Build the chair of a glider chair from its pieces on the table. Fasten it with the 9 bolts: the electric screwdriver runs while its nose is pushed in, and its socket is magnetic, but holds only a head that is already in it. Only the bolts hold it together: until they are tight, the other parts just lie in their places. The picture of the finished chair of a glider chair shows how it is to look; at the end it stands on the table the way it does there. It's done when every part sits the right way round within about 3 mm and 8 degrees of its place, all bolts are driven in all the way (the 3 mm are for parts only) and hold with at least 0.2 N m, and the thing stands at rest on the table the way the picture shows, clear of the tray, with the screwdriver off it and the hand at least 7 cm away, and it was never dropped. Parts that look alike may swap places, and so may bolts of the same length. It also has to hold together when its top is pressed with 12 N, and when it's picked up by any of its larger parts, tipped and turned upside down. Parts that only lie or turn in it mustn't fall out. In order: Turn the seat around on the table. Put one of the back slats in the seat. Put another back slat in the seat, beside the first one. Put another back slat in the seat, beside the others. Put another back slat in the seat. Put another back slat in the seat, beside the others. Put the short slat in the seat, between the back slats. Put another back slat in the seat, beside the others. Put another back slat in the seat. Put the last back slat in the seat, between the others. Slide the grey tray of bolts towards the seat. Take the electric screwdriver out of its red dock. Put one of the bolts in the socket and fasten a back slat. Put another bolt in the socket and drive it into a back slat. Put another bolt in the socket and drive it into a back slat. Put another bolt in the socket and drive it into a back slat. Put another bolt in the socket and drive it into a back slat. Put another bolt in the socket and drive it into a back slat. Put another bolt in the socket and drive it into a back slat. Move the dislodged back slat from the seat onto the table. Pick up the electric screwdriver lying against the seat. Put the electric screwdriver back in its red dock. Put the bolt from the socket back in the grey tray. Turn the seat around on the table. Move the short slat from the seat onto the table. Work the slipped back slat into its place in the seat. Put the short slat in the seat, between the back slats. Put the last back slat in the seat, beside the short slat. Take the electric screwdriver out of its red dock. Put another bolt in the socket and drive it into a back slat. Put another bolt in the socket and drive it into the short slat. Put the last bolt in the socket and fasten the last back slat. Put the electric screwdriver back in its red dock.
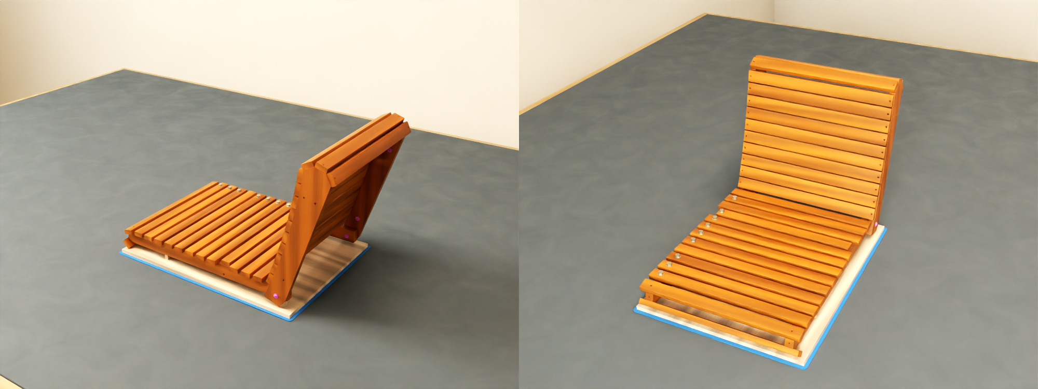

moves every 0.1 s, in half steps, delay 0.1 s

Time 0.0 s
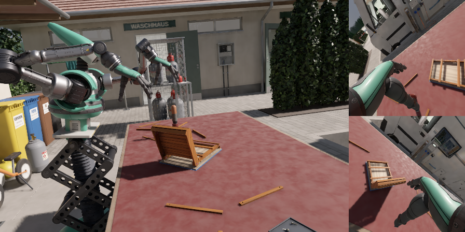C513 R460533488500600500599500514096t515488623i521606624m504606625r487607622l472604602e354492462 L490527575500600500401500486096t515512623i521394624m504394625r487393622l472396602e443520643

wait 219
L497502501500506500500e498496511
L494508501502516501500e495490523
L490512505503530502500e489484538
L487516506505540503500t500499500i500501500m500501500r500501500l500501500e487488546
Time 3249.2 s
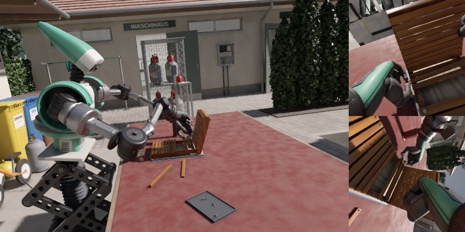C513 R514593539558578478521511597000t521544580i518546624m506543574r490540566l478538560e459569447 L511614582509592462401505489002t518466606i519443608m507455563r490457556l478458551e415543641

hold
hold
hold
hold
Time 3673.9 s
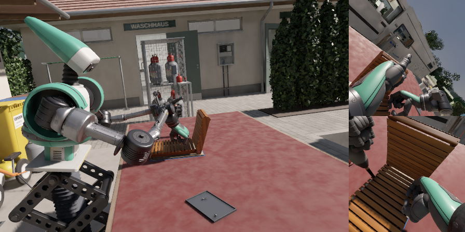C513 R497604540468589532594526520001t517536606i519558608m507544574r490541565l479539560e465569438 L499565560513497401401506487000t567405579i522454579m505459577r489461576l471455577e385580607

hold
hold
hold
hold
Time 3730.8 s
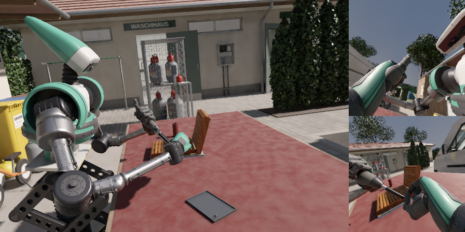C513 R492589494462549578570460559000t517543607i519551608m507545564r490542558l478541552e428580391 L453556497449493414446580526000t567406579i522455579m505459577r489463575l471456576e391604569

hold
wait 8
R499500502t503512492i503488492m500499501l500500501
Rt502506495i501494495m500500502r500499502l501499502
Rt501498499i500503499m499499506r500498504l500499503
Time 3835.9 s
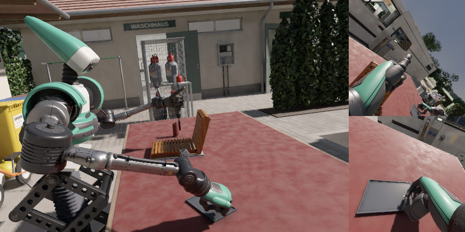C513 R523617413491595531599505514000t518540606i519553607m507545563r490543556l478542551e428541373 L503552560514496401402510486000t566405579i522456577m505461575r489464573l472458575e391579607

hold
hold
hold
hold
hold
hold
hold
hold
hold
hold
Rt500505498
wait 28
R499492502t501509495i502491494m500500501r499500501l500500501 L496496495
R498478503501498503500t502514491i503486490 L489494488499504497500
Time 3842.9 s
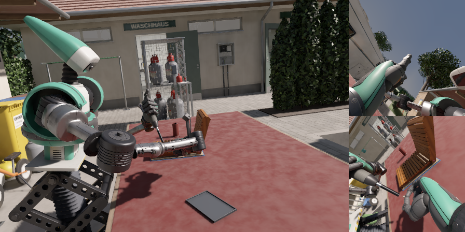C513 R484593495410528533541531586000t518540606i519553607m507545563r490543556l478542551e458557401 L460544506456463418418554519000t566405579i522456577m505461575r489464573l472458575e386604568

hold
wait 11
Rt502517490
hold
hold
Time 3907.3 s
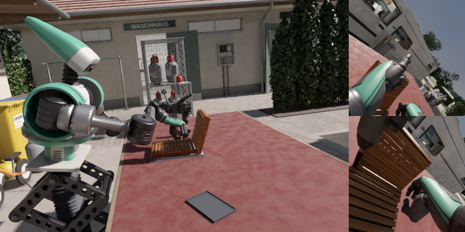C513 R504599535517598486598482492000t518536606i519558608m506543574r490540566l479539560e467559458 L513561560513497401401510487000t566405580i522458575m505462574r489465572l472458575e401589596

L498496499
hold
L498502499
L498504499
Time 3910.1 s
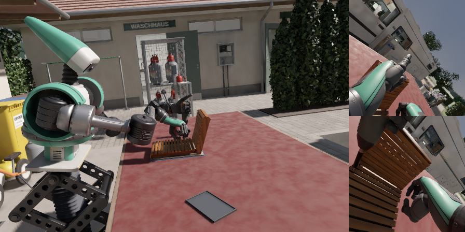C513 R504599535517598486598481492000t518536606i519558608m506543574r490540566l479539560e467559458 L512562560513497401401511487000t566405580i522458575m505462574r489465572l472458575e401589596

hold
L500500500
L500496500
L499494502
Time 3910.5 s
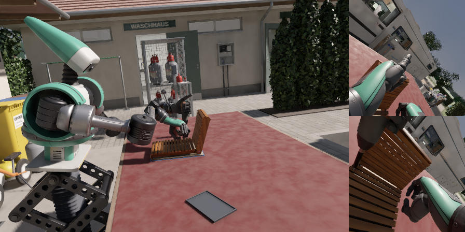C513 R504599535517598486598481492000t518536606i519558608m506543574r490540566l479539560e467559458 L512562560513497401401510487000t566405580i522458575m505462574r489465572l472458575e401589596

L499492502
L497494501
hold
L498500499
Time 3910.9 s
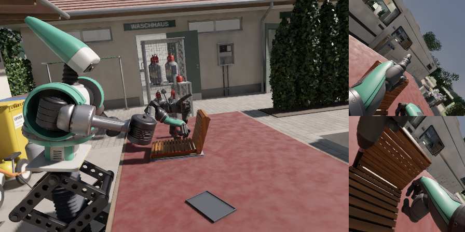C513 R504599535517598486598481492000t518536606i519558608m506543574r490540566l479539560e467559458 L512561561513497401401510487000t566405580i522458575m505462574r489465572l472458575e401589596

L500502500
L500504500
L500504500
L498502499
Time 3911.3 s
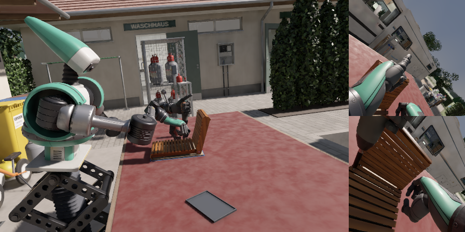C513 R504599535517598486598481492000t518536606i519558608m506543574r490540566l479539560e467559458 L512562561513496401401510487000t566405580i522458575m505462574r489465572l472458575e401589595

hold
hold
L500498500
hold
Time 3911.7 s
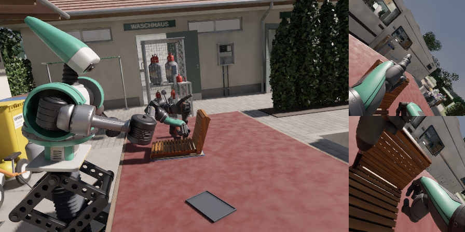C513 R504599535517598486598481492000t518536606i519558608m506543574r490540566l479539560e467559458 L512562560513496401401510487000t566405580i522458575m505462574r489465572l472458575e401589595

hold
L498498499
hold
hold
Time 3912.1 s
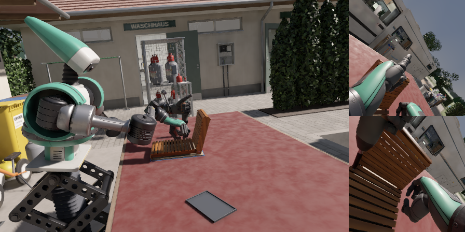C513 R504599535517598486598481492000t518536606i519558608m506543574r490540566l479539560e467559458 L512563561513496401401510487000t566405580i522458575m505462574r489465572l472458575e401589595

hold
hold
hold
hold
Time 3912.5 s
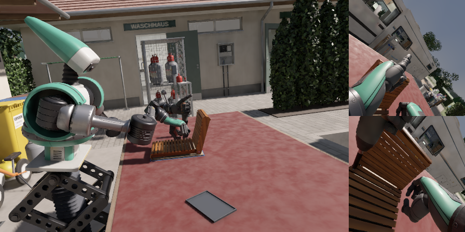C513 R504599535517598486598481492000t518536606i519558608m506543574r490540566l479539560e467559458 L512563561513496401401510487000t566405580i522458575m505462574r489465572l472458575e401589595

hold
hold
hold
hold
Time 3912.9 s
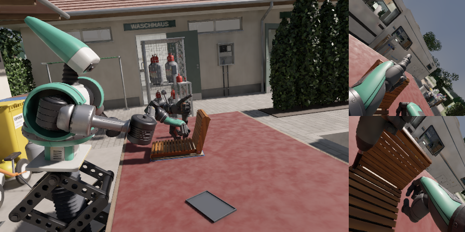C513 R504599535517598486598481492000t518536606i519558608m506543574r490540566l479539560e467559458 L512563561513496401401510487000t566405580i522458575m505462574r489465572l472458575e401589595

hold
hold
hold
hold
hold
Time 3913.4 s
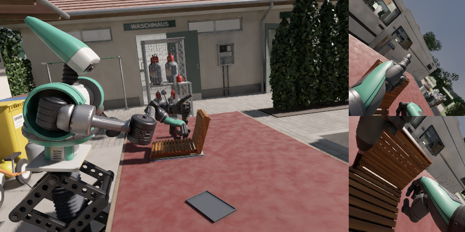C513 R504599535517598486598481492000t518536606i519558608m506543574r490540566l479539560e467559458 L512563561513496401401510487000t566405580i522458575m505462574r489465572l472458575e401589595

hold
hold
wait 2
L500500500
hold
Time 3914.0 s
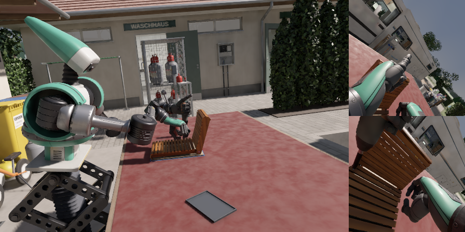C513 R504599535517598486598481492000t518536606i519558608m506543574r490540566l479539560e467559458 L512563561513496401401510487000t566405580i522458575m505462574r489465572l472458575e401589595

L498500499
hold
L498500499
L498500499
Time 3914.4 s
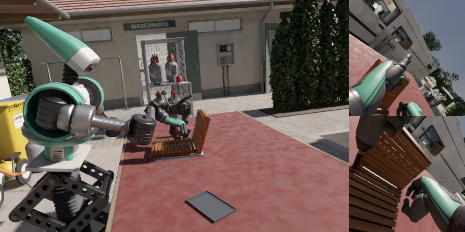C513 R504599535517598486598481492000t518536606i519558608m506543574r490540566l479539560e467559458 L512563561513496401401510487000t566405580i522458575m505462574r489465572l472458575e401589595

L498502499
L498502499
L500504500
hold
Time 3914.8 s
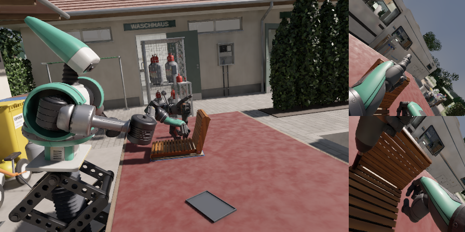C513 R504599535517598486598481492000t518536606i519558608m506543574r490540566l479539560e467559458 L512564560513496401401511487000t566405580i522458575m505462574r489465572l472458575e401590595

hold
hold
hold
hold
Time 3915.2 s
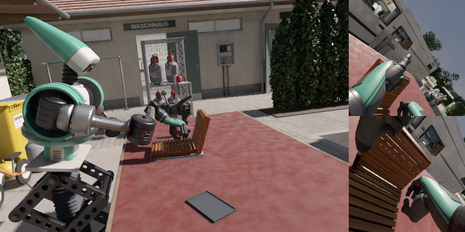C513 R504599535517598486598481492000t518536606i519558608m506543574r490540566l479539560e467559458 L512564560513497401401511487000t566405580i522458575m505462574r489465572l472458575e401589595

hold
hold
hold
hold
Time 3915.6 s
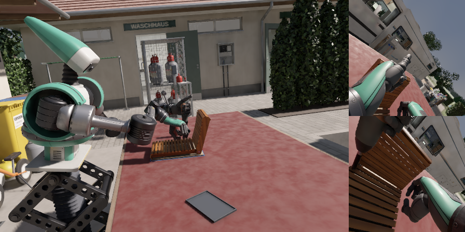C513 R504599535517598486598481492000t518536606i519558608m506543574r490540566l479539560e467559458 L512564560513497401401511487000t566405580i522458575m505462574r489465572l472458575e401589595

hold
hold
hold
hold
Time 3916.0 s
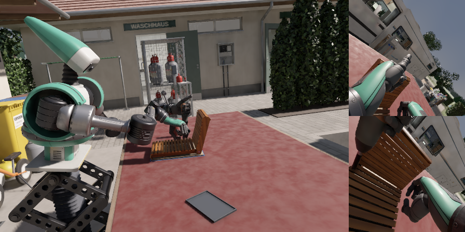C513 R504599535517598486598481492000t518536606i519558608m506543574r490540566l479539560e467559458 L512564560513497401401511487000t566405580i522458575m505462574r489465572l472458575e401589595

hold
hold
hold
hold
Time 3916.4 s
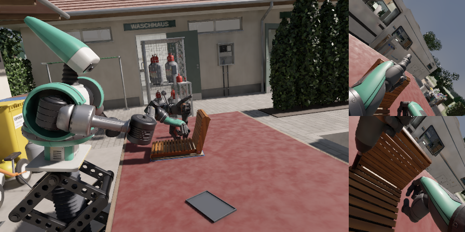C513 R504599535517598486598481492000t518536606i519558608m506543574r490540566l479539560e467559458 L512564560513497401401511487000t566405580i522458575m505462574r489465572l472458575e401589595

hold
hold
hold
hold
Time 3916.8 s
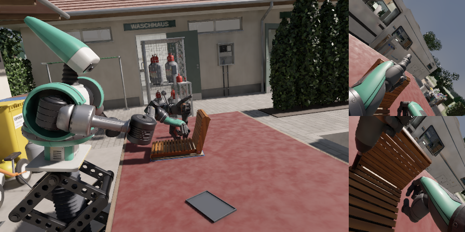C513 R504599535517598486598481492000t518536606i519558608m506543574r490540566l479539560e467559458 L512564560513497401401511487000t566405580i522458575m505462574r489465572l472458575e401589595

hold
hold
hold
hold
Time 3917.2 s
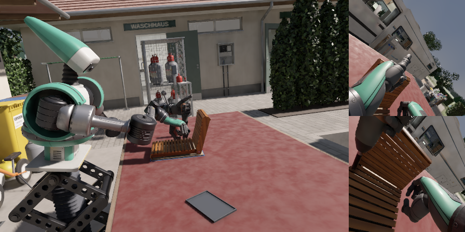C513 R504599535517598486598481492000t518536606i519558608m506543574r490540566l479539560e467559458 L512564560513497401401511487000t566405580i522458575m505462574r489465572l472458575e401589595

hold
hold
hold
hold
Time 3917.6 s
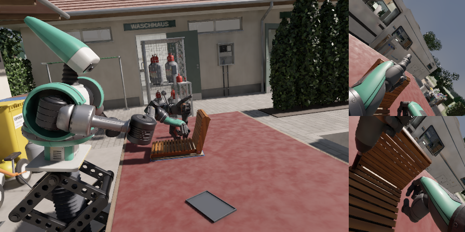C513 R504599535517598486598481492000t518536606i519558608m506543574r490540566l479539560e467559458 L512564560513497401401511487000t566405580i522458575m505462574r489465572l472458575e401589595

hold
hold
hold
hold
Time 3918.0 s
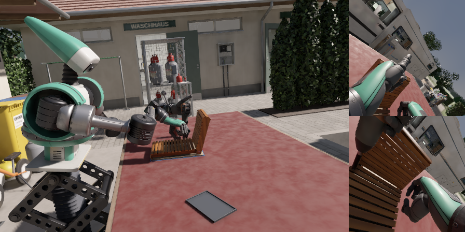C513 R504599535517598486598481492000t518536606i519558608m506543574r490540566l479539560e467559458 L512564560513497401401511487000t566405580i522458575m505462574r489465572l472458575e401589595

hold
hold
hold
hold
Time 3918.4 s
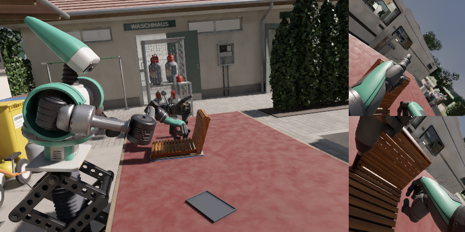C513 R504599535517598486598481492000t518536606i519558608m506543574r490540566l479539560e467559458 L512564560513497401401511487000t566405580i522458575m505462574r489465572l472458575e401589595

hold
hold
hold
hold
